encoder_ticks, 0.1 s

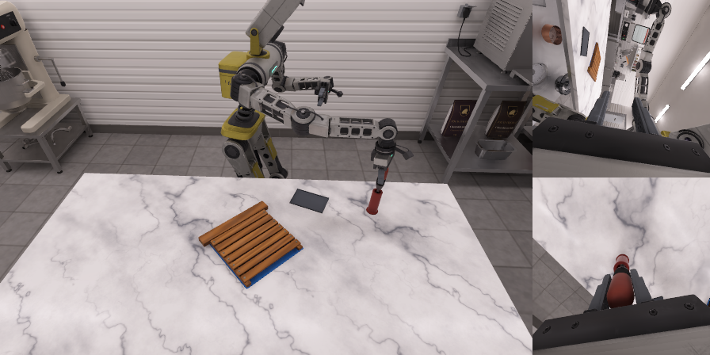R joints 80 24 -67 34 -113 85 21, 644 -313 186, 14 -3 -99, -22 -97 0, 32. L joints -10 33 5 115 123 -80 -165, 310 142 238, 0 -100 1, 0 1 100, 40. Torso joints 434. Base. Camera 524 -1324 987, -25 72 -65, 95 32 -1
2959,2322,1281,2434,759,3012,2284,32,1940,2428,2108,3362,3446,1133,166,40,434,0,0,2048

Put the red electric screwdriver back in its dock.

2955,2318,1280,2427,758,3004,2282,0,1939,2428,2109,3362,3446,1133,166,40,434,0,0,2048
